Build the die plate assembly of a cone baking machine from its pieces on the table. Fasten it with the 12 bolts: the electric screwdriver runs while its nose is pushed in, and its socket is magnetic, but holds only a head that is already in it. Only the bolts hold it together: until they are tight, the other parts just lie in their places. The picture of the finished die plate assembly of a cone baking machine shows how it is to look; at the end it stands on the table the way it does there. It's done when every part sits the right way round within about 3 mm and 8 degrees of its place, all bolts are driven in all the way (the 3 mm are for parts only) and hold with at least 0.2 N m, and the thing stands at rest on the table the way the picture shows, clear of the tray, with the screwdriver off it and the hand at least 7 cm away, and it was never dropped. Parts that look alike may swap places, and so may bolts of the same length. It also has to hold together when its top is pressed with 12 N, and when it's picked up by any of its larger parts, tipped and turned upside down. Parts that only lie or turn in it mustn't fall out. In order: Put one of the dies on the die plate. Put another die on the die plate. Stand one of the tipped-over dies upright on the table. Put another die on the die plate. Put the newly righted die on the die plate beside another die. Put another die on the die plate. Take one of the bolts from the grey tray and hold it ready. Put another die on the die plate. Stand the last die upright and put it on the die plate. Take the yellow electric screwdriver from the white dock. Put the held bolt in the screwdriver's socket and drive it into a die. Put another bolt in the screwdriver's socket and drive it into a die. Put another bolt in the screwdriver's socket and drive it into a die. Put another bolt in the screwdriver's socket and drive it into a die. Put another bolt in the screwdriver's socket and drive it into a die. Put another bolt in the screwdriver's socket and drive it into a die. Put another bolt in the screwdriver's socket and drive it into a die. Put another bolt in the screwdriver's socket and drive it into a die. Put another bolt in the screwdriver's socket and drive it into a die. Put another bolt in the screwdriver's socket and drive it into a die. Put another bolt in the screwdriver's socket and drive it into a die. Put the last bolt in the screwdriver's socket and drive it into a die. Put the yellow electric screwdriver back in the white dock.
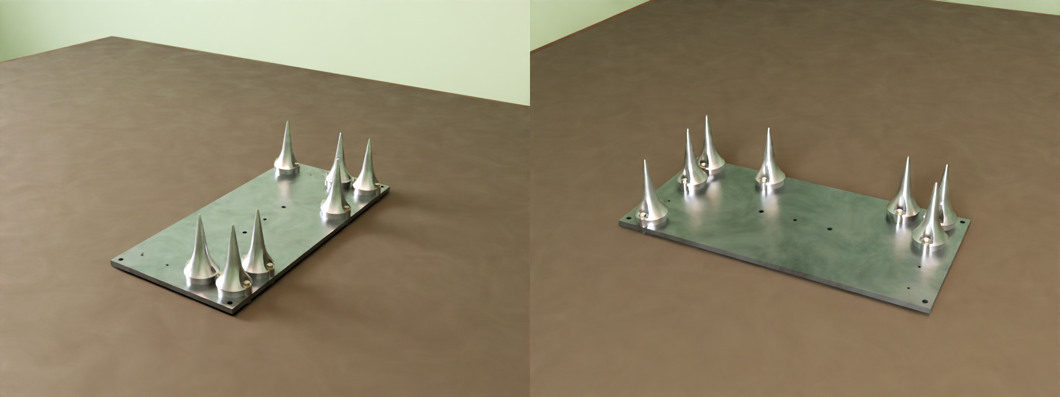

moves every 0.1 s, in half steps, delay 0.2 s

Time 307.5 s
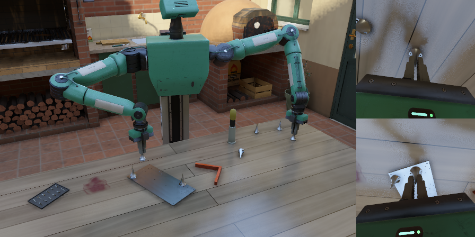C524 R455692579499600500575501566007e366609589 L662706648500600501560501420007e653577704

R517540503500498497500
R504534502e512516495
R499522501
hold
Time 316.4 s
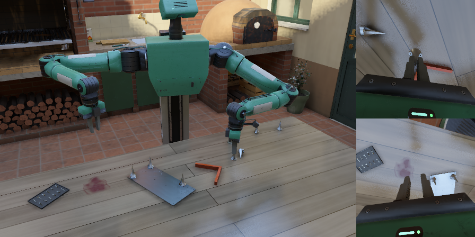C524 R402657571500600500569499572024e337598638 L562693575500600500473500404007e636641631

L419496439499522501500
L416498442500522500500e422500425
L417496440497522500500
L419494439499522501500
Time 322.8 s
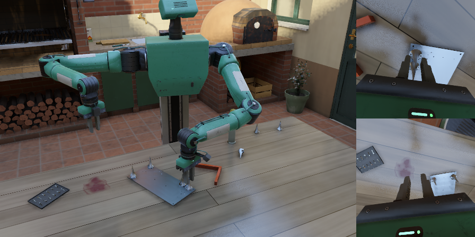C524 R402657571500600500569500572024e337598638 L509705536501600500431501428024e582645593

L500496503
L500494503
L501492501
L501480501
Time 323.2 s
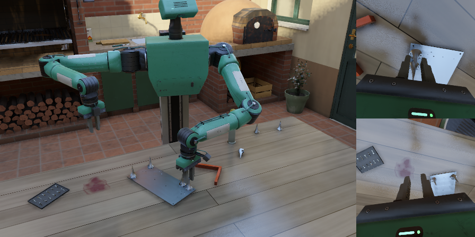C524 R402657571500600500569500572024e337598638 L509704536501600500431501428024e582645593

L501460499
L501440499e505472487
L501428501
L500420503
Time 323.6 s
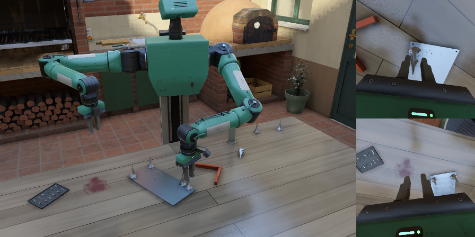C524 R402657571500600500569500572024e337598638 L509698535501600500431501428024e582643592

L500416503
L503416503
L504418502e503460486
L501420501
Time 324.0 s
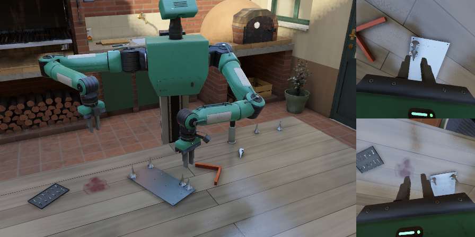C524 R402657571500600500569500572024e337598638 L508680535501600500431501428024e584636589

L501418501e498452483
L501430501e503442483
L503444503
L501466504e502474493
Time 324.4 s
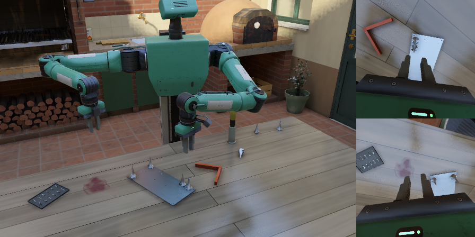C524 R402657571500600500569500572024e337597638 L508663535501600500431501428024e585627586

L501486504
hold
L501498501
hold
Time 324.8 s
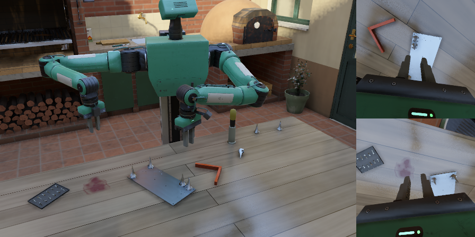C524 R402657571500600500569500572024e337598638 L509657535501600500431501428024e586620584

hold
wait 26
B499496501
B497486503
B494474506
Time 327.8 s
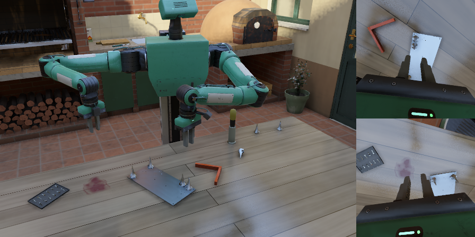C524 R402657571500600500569500572024e337598638 L509657535501600500431501428024e586620584

B491463509
B489454511
B488447513
B487442514
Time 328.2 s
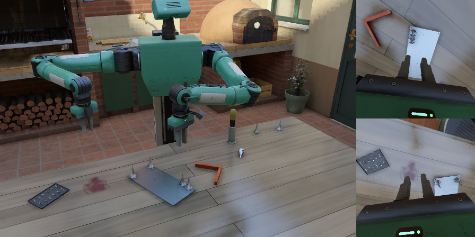C524 R391657570500600500567500574024e328598636 L499657537501600500432501426024e577620587

B486440514
B487441514
B487443513
B488449512
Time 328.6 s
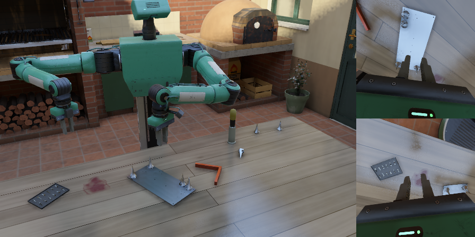C524 R370657568500600500564500577024e304598631 L478657539501600500436501424024e555620592

B490458510
B493469507
B496480505
hold
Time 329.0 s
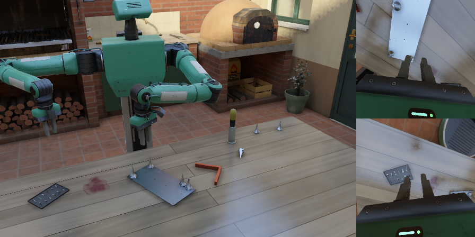C524 R351657565500600500561499579024e281598625 L461657540501600500438501421024e534620597

hold
hold
hold
hold
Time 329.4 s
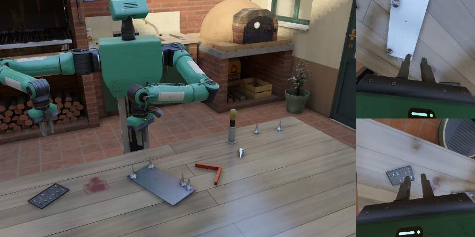C524 R351657564500600500561500579024e279598624 L461657540501600500439501421024e532620597

hold
hold
hold
hold
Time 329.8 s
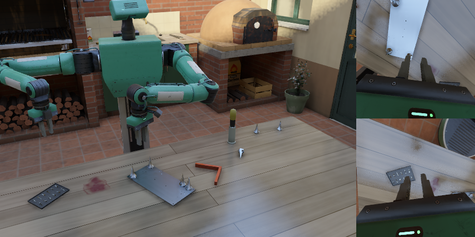C524 R350657564500600500561500579024e279598625 L460657540501600500439501421024e532620597

hold
hold
hold
hold
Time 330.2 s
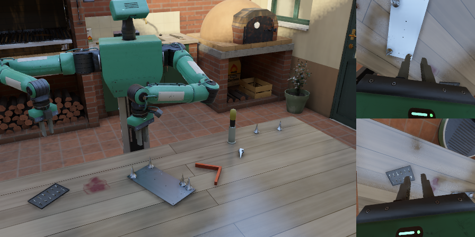C524 R350657564500600500561500579024e279598624 L460657540501600500439501421024e532620597

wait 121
R501496501500500500488 L505498506500500500512
R503480497 L525502515e522496509
R506472492 L546506526e550484519
R509500475500498500500 L568510538
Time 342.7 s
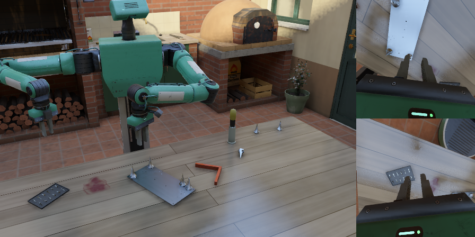C524 R350657564500600500561500579013e279598624 L460657540501600500439501421036e532620597

R513538458500496500500 L583514549500502500500e580504546
R513564447 L589516552
R511574444499496501500 L590514553
R509574445 L590514553501502501500
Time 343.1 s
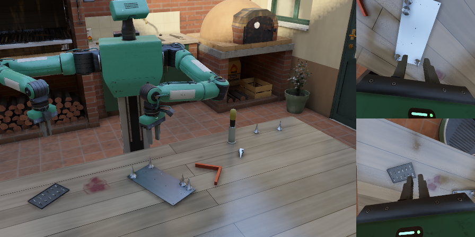C524 R352658558500600501560499580012e281598619 L474660548501600500438501421036e547619604

R511572447497496500500 L591516552
R515574445e535508440 L593514550e568498571
R516576444499496499500 L591512552
R515576445 L591512552500502500500
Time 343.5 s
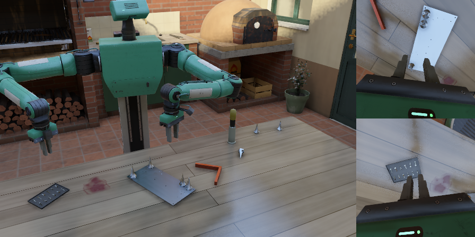C524 R354675546500600501558500582012e287600607 L494663559500600500437500422036e564622619

R515578448499496501500 L587514553
R515576448499496501500 L586516554
R512572451497496500500 L584518556501502499500
R509564459 L584518558
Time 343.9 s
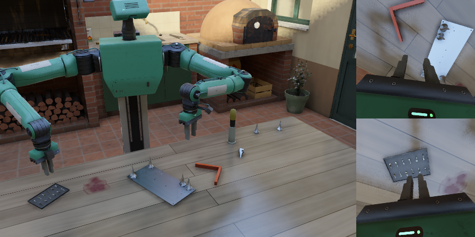C524 R357692533500600501556499583012e296604595 L514667569500600500436500423036e578621637

R505554470 L584514561e539480592
R502542485 L584514564
R499530496 L581516564500502500500
R497516503 L577516565
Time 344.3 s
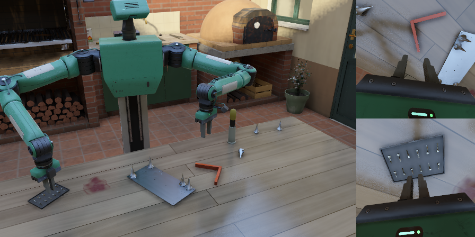C524 R359707524500600500554500584012e304610586 L533671582500600500436500423036e588618657

L572512566
L572512569500502500500
L572516572
L574516574
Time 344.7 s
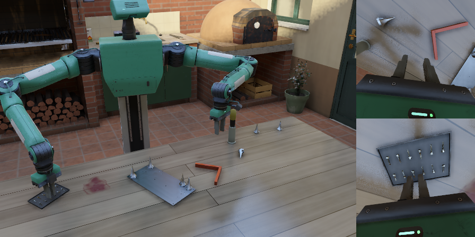C524 R359712523500600500554500584012e305612585 L550674596500600500435500424036e594613678

R500500500 L572514575
L571514576500502500500
L566514578
R500498503 L562512579
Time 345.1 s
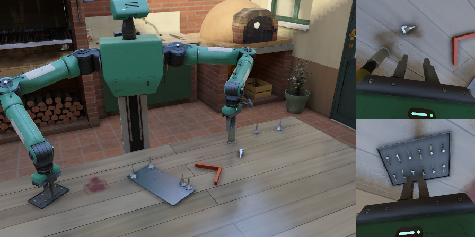C524 R359712523500600500554500584012e306612585 L567678611500600500434500424036e594604699

L561512580
L562516582500502500500e481462562
L563518583
L562518582
